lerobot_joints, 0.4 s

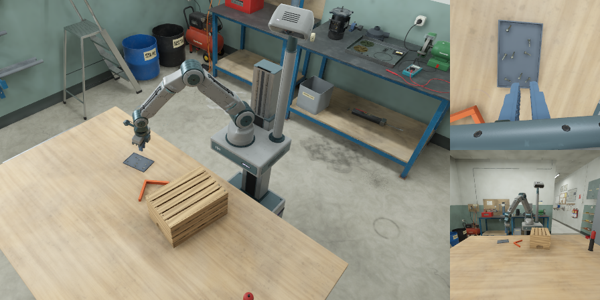R joints 28 36 -11 103 -5 36 -144, 470 -345 128, -1 -19 -98, -93 -36 8, 13. Torso joints 506. Base. Camera 1187 840 1351, -56 -47 -68, -66 75 2
{"j1.pos": 28.3, "j2.pos": 35.9, "j3.pos": -10.5, "j4.pos": 103.0, "j5.pos": -5.2, "j6.pos": 35.6, "j7.pos": -144.2, "grip.pos": 12, "t1.pos": 506.2, "forward.pos": 0.0, "left.pos": 0.0, "turn_left.pos": 0.0}

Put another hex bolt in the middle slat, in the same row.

{"j1.pos": 43.4, "j2.pos": 49.3, "j3.pos": -1.3, "j4.pos": 86.7, "j5.pos": -0.6, "j6.pos": 42.5, "j7.pos": -159.4, "grip.pos": 12, "t1.pos": 506.3, "forward.pos": 0.0, "left.pos": 0.0, "turn_left.pos": 0.0}
